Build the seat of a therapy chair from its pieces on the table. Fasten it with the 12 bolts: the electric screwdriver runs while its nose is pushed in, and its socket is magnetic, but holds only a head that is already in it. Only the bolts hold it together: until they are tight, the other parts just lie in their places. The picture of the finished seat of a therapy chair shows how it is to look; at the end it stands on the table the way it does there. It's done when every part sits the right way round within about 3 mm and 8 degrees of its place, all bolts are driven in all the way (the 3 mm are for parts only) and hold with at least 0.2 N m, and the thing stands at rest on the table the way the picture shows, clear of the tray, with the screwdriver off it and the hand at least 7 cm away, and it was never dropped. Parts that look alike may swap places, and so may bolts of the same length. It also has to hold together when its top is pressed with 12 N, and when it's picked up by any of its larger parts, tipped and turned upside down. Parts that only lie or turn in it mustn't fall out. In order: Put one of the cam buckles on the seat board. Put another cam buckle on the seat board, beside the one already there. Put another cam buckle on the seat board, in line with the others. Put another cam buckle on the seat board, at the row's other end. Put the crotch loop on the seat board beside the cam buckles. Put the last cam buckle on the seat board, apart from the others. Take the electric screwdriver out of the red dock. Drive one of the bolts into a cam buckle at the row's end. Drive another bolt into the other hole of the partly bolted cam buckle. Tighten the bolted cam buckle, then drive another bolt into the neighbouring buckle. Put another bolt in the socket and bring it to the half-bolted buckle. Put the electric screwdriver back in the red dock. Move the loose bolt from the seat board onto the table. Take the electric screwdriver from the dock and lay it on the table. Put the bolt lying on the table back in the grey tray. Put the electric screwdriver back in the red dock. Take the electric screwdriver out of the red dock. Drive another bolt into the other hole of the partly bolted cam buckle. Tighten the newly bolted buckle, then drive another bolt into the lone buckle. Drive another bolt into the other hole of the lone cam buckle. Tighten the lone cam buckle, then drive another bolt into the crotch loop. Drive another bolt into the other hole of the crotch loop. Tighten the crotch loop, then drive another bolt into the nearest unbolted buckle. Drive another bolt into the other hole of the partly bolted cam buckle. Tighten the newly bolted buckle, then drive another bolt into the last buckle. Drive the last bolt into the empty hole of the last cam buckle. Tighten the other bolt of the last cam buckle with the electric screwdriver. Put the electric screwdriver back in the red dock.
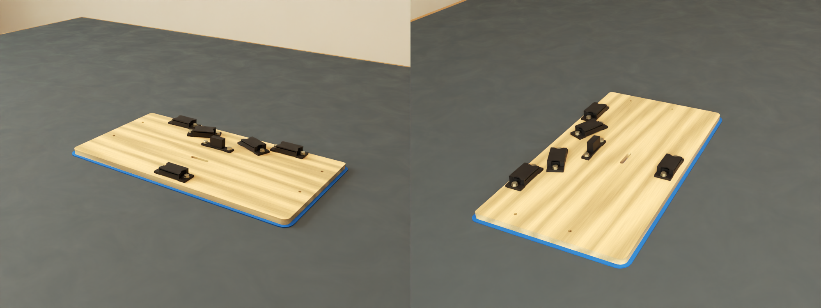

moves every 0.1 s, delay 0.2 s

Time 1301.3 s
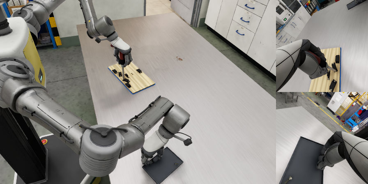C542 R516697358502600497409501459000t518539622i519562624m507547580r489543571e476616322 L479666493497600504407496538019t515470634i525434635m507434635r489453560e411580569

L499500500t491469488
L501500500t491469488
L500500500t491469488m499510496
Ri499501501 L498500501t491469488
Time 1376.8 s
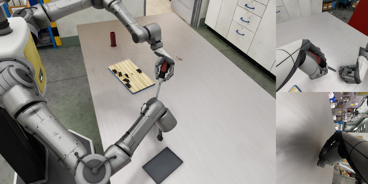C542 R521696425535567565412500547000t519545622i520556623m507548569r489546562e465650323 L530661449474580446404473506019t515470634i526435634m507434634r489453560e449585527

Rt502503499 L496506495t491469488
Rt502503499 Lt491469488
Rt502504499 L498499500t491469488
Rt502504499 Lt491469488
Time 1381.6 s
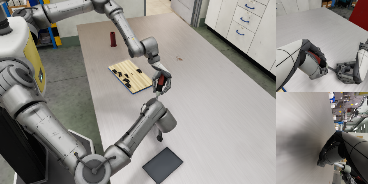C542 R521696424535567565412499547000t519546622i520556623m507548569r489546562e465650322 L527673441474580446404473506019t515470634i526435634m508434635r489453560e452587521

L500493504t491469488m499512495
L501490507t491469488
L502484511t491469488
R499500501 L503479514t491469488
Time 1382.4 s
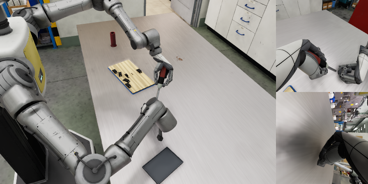C542 R521696425535567565412499547000t519547622i520556623m507548569r489546562e465651323 L530663449474580446404473506019t515470634i526435634m507434635r489453560e449584527

L500492505t491469488
L499497501t491469488
Lt491469488
Lt491469488
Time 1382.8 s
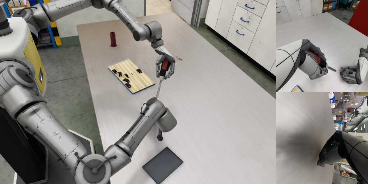C542 R521696425535567565412500547000t519547622i520556623m507548569r489546562e465651323 L531657452474580446404473506019t515470634i526435634m507434635r489453560e448584529

Lt491469488
Lt491469488
Lt491469488
Lt491469488
Lt491469488
Lt491469488
Lt491469488
Lt491469488
Lt491469488
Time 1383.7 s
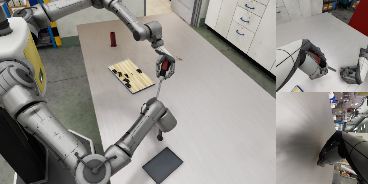C542 R521696425535567565412499547000t519547622i520556623m507548569r489546562e465651323 L531658452474580446404473506019t515470634i526435634m507434635r489453560e448584529

Lt491469488
Lt491469488
Lt491469488
Lt491469488
Lt491469488
Lt491469488
Lt491469488
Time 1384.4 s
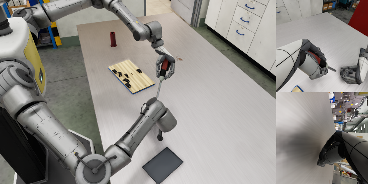C542 R521696425535567565412499547000t519547622i520556623m507548569r489546562e465651323 L531658452474580446404473506019t515470634i526435634m507434635r489453560e448584529

Lt491469488
Lt491469488
Lt491469488
Lt491469488
Lt491469488
Lt491469488
Lt491469488
Lt491469488
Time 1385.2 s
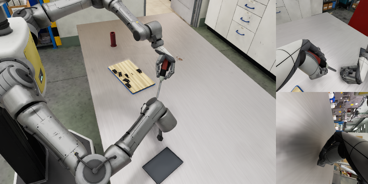C542 R521696425535567565412499547000t519547622i520556623m507548569r489546562e465651323 L531658452474580446404473506019t515470634i526435634m507434635r489453560e448584529

Lt491469488
Lt491469488
Lt491469488
Lt491469488
Lt491469488
Lt491469488m499513494
Lt491469488
Lt491469488
Lt491469488
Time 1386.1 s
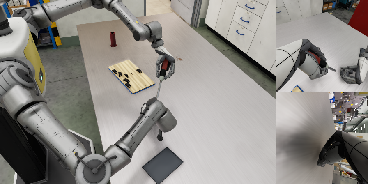C542 R521696425535567565412499547000t519547622i520556623m507548569r489546562e465651323 L531658452474580446404473506019t515470634i526435634m507434635r489453560e448584529

Lt491469488
Lt491469488
Lt491469488
Lt491469488
Lt491469488
Lt491469488
Lt491469488
Lt491469488
Lt491469488
Lt491469488
Lt491469488
Lt491469488
Lt491469488
Lt491469488
Lt491469488
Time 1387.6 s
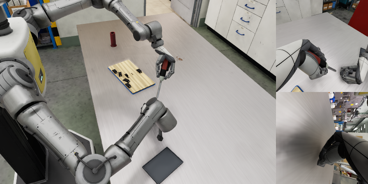C542 R521696425535567565412499547000t519547622i520556623m507548569r489546562e465651323 L531658452474580446404473506019t515470634i526435634m507434635r489453560e448584529

Lt491469488
Lt491469488
Lt491469488
R499496499 L495497503501501499500t491469488
R499491498499500501500 L490494506503503499500t491469488
R501483494496500502500 L481490512506505497500t491469488
R505473486492500504500 L470486519510507495500t491469488e485472513
R509466479487500506500 L462485523512508494500t491469488
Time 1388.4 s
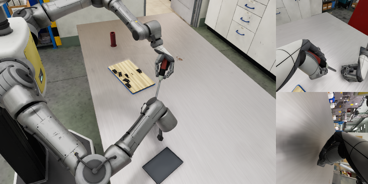C542 R521694424534568565412499547000t519547622i520556623m507548569r489546562e466648322 L529656454473582450404474508019t515470634i526435634m507434635r489453560e446580531

R511463472484500508500e519462503 L459487524513509493500t491469488
R512463468482500509500 L458491525513510493500t491469488
R511463465481500510500 L458493526514511492500t491469488
R511466464481500511500 L458497527514511492500t491469488
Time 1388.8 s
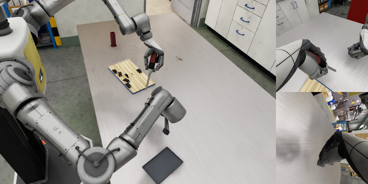C542 R525680413527583550412500547000t519547622i520556623m507548569r489546562e472632321 L513652464478592469403482516019t515470634i526435634m507434635r489453560e435565539

R510470462480500511500 L457501527513511492500t491469488
R510473462479500511500 L457506526512510491500t491469488
R508476464479499511500e516475520 L459511524511510491500t491469488e478509528
R506481470481499509500 L466514520508508493500t491469488
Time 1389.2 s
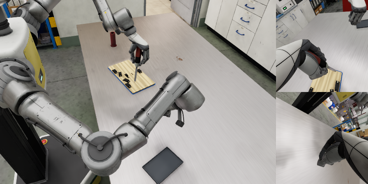C542 R530667395513596524412500547000t519547622i520556623m507548569r489546562e478620325 L495651477488599491405491529019t515470634i526435634m507434635r489453560e422561551

R504487478486500506500e511480515 L476516513505505496500t491469488
R502493487491500504500 L486516507503503498500t491469488
R500496494 L494511503t491469488
R499499499 L498506501t491469488
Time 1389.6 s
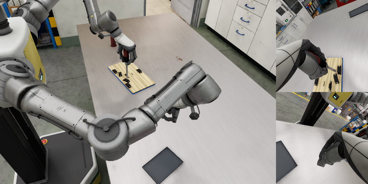C542 R532661382501600502412500547000t519547622i520556623m507548569r489546562e482612330 L483658485498600503407497537019t515470634i526435634m507434635r489453560e417568560

L499502500500500501500t491469488
Lt491469488
Lt491469488
Lt491469488
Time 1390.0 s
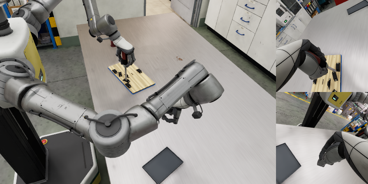C542 R533660382500600500412500547000t519547622i520556623m507548569r489546562e482611331 L483661485498600504408496538019t515470634i526435634m507434635r489453560e417569560

Lt491469488
Lt491469488
Lt491469488
Lt491469488
Lt491469488
Lt491469488
Lt491469488
Lt491469488
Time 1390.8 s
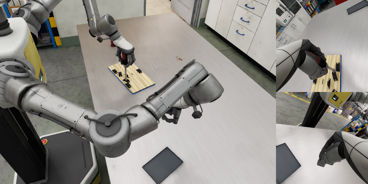C542 R533661382500600499412500547000t519547622i520556623m507548569r489546562e482611331 L483661485497600504408496538019t515470634i526435634m507434635r489453560e417569560

Lt491469488
Lt491469488
Lt491469488
Lt491469488
Lt491469488
Lt491469488
Lt491469488
Lt491469488
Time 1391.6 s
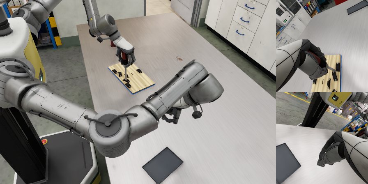C542 R533661382500600499412500547000t519547622i520556623m507548569r489546562e482611331 L483661485497600504408496538019t515470634i526435634m507434635r489453560e417569560

Lt491469488
Lt491469488
Lt491469488
Lt491469488
Lt491469488
Lt491469488
Lt491469488
Lt491469488
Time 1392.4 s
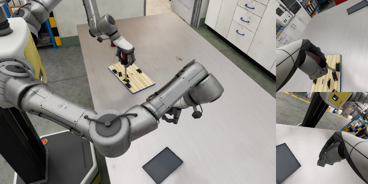C542 R533661382500600500412500547000t519547622i520556623m507548569r489546562e482611331 L483661485497600504408496538019t515470634i526435634m507434635r489453560e417569560

Lt491469488
Lt491469488
Lt491469488
Lt491469488
Lt491469488
Lt491469488
Lt491469488
L499500500t491469488
L499504498t491469488
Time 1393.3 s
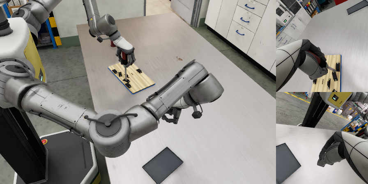C542 R533661382500600500412500547000t519547622i520556623m507548569r489546562e482611331 L483661485497600504408496538019t515470634i526435634m507434635r489453560e417569560

L500507496t491469488
L500508497t491469488
L499506499t491469488
L498503500t491469488
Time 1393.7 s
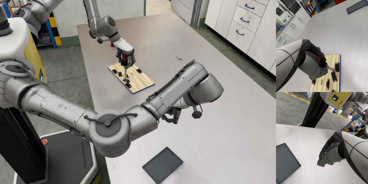C542 R533661382500600499412500547000t519547622i520556623m507548569r489546562e482611331 L483664484497600504408496538019t515470634i526435634m507434635r489453560e420572560

L499500500t491469488
L501500499t491469488
L501500499t491469488
L498499500t491469488
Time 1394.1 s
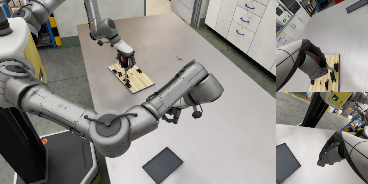C542 R532660382500600500412500547000t519547622i520556623m507548569r489546562e482611331 L483665483497600504408496538019t515470634i526435634m507434634r489453560e420573559

L496498500t491469488
L499498499t491469488
L501499499t491469488
L499499502t491469488i498512495
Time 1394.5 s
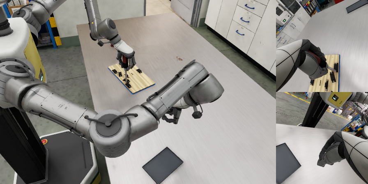C542 R533661382500600499412500547000t519547622i520556623m507548569r489546562e482611331 L483665483497600504408496538019t515470634i526435634m507434634r489453560e421574559

L498499503t491469488e500498501
L500498501t491469488
Lt491469488i497512496
L497499500t491469488
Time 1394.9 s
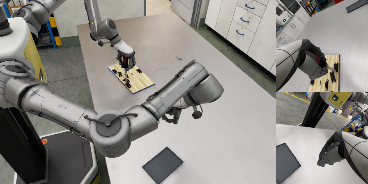C542 R533660382500600499412500547000t519547622i520556623m507548569r489546562e482611331 L483665484497600504408496538019t515470634i526435634m507434634r489453560e421573559

L496499500t491469488
L499499500t491469488
L502499500t491469488i498513495
L500500500t491469488
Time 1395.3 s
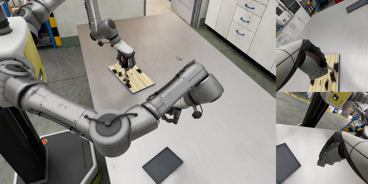C542 R533661382500600500412500547000t519547622i520556623m507548569r489546562e482611331 L483666483497600504408496538019t515470634i526434634m507434634r489453560e421573559

Lt491469488
Lt491469488
Lt491469488i497512496
Lt491469488
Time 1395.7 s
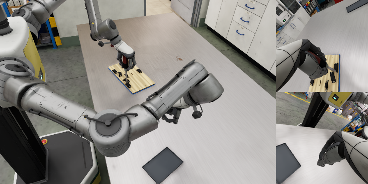C542 R533661382500600499412500547000t519547622i520556623m507548569r489546562e482611331 L484666483497600504408496538019t515470634i526435634m507434634r489453560e421573559

Lt491469488
Lt491469488
Lt491469488
Lt491469488i498513495
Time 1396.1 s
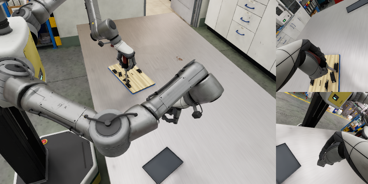C542 R533661382500600499412500547000t519547622i520556623m507548569r489546562e482611331 L484666483497600504408496538019t515470634i526434634m507434634r489453560e421573559

Lt491469488
Lt491469488
Lt491469488
Lt491469488
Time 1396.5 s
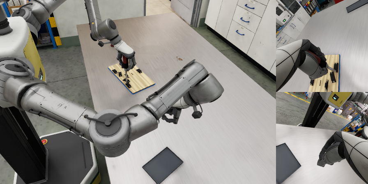C542 R533661382500600499412500547000t519547622i520556623m507548569r489546562e482611331 L484666483497600504408496538019t515470634i526435634m507434634r489453560e421573559

Lt491469488
Lt491469488
Lt491469488
Lt491469488
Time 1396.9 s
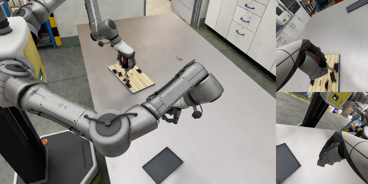C542 R533661382500600499412500547000t519547622i520556623m507548569r489546562e482611331 L484666483497600504408496538019t515470634i526435634m507434634r489453560e421573559

Lt491469488
Lt491469488
Lt491469488
Lt491469488
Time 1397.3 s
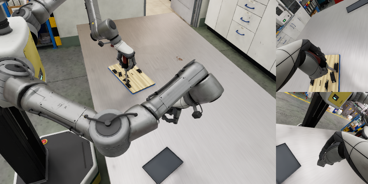C542 R533661382500600499412500547000t519547622i520556623m507548569r489546562e482611331 L484666483497600504408496538019t515470634i526435634m507434634r489453560e421573559

Lt491469488
Lt491469488
Lt491469488
Lt491469488
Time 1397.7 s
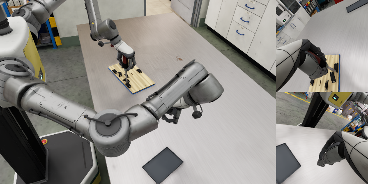C542 R533661382500600499412500547000t519547622i520556623m507548569r489546562e482611331 L484666483497600504408496538019t515470634i526435634m507434634r489453560e421573559

Lt491469488
Lt491469488
Lt491469488
Lt491469488
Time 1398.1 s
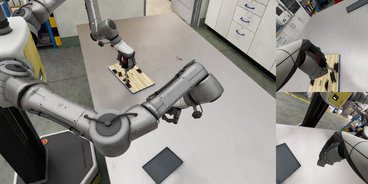C542 R533661382500600499412500547000t519547622i520556623m507548569r489546562e482611331 L484666483497600504408496538019t515470634i526435634m507434634r489453560e421573559

Lt491469488
Lt491469488
L498499500t491469488
L497500501t491469488
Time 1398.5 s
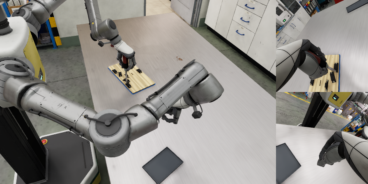C542 R533661382500600499412500547000t519547622i520556623m507548569r489546562e482611331 L484666483497600504408496538019t515470634i526435634m507434634r489453560e421573559

L497500501t491469488
L498500501t491469488
L500500500t491469488
L502500499t491469488
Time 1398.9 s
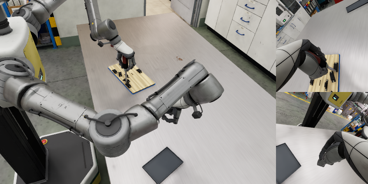C542 R533661382500600500412500547000t519547622i520556623m507548569r489546562e482611331 L483666483497600504408496538019t515470634i526435634m507434634r489453560e421574560

L500500499t491469488
L496500500t491469489
L497500500t491469489
L501500499t491469488
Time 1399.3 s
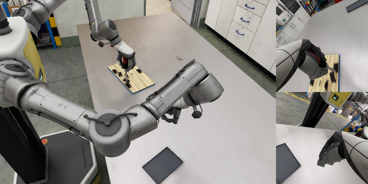C542 R532660382500600500412500547000t519547622i520556623m507548569r489546562e482611331 L483667483497600504408496538019t515470634i526435634m507434634r489453560e421574559

L500500500t491469488
L497499502t491468488m500512495
L499499502t491469489
L502500500t491469488
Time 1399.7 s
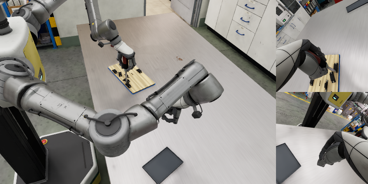C542 R532661382500600500412500547000t519547622i520556623m507548569r489546562e482611331 L483667483497600504408496538019t515470634i526435634m507434634r489453560e421574559

L500500500t491469488m499512495
L496500500t491469488i497512496
L497500500t491469488
L501500499t491469488
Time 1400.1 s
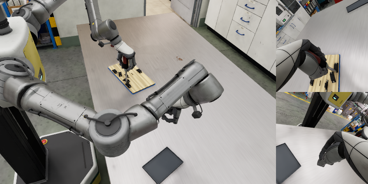C542 R532660382500600500412500547000t519547622i520556623m507548569r489546562e482611331 L484667483497600504408496538019t515470634i526435634m508434635r489453560e421574560

Lt491469488
L499500500t491469488
Lt491468488
Lt491468488
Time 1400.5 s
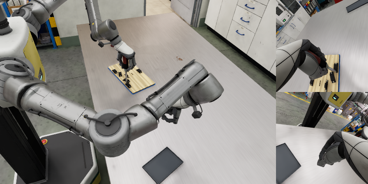C542 R532660382500600500412500547000t519547622i520556623m507548569r489546562e482611331 L484667483497600504408496538019t515470634i526435634m507435635r489453560e422574559

Lt491468488
Lt491469488
Lt491469488
Lt491469488
Lt491468488
Lt491468488
L499501500t491468488
L499502500t491469488
L498503500t491469488
L498504501t491468488
L499505501t491469488
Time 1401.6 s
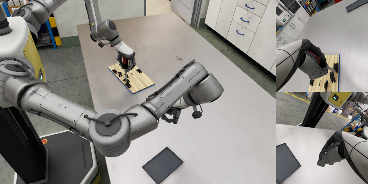C542 R532660382500600500412500547000t519547622i520556623m507548569r489546562e482611331 L484667483497600504408496538019t515470634i526435634m507435635r489453560e422575559

Lt491469488
L499504500t491469488
Lt491468488
Lt491468488
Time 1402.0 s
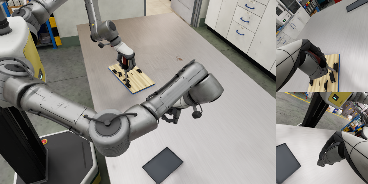C542 R532660382500600500412500547000t519547622i520556623m507548569r489546562e482611331 L484668483497600504408496538019t515470634i526435634m507435635r489453560e422575559

L498504500t491468488
Lt491469488
L499504501t491469488
Lt491469488
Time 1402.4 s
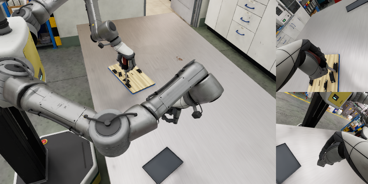C542 R532660382500600500412500547000t519547622i520556623m507548569r489546562e482611331 L484668483497600504408496538019t515470634i526435634m507435635r489453560e422576559

Lt491468488
L498505501t491468488
Lt491468488
Lt491469488
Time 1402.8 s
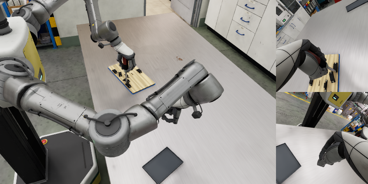C542 R532660382500600500412500547000t519547622i520556623m507548569r489546562e482611331 L484668483497600504408496538019t515470634i526435634m507435634r489453560e422576560

Lt491469488
Lt491469488
Lt491469488
Lt491469488
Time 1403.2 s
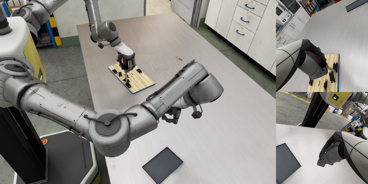C542 R532660382500600500412500547000t519547622i520556623m507548569r489546562e482611331 L484668483497600504408496538019t515470634i526435634m507435634r489453560e422576560

Lt491469488
Lt491469488
Lt491469488
Lt491469488
